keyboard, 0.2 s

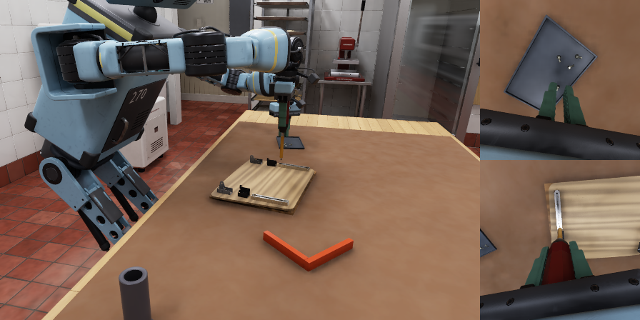R 135 263 1058, 0 100 0, -23 0 -97, 30. L 177 386 1352, 0 100 1, -93 0 -36, 13. Base. Camera 426, 1 35 94, 100 -2 0

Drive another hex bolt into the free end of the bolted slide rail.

R> x30 L> f3 w1
